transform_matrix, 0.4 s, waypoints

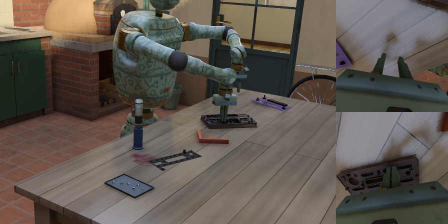R 518 -37 46, 1 0 -100, -70 -72 -1, 2. L 426 286 111, 0 1 -100, -70 -72 0, 34. Base. Camera 1328 -1839 692, -51 81 -30, 84 54 5
right matrix: 0.716 -0.698 0.009 0.518 -0.698 -0.716 -0.002 -0.037 0.008 -0.005 -1.000 0.046; gripper: 0.002
left matrix: 0.717 -0.698 -0.004 0.426 -0.698 -0.717 0.006 0.286 -0.007 -0.001 -1.000 0.111; gripper: 0.034
base: 0.000 0.000 0.000

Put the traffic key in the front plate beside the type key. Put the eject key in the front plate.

right matrix: 0.716 -0.699 0.007 0.515 -0.699 -0.716 -0.004 -0.035 0.007 -0.002 -1.000 0.044; gripper: 0.004
left matrix: 0.717 -0.697 -0.005 0.426 -0.697 -0.717 0.005 0.286 -0.007 0.000 -1.000 0.111
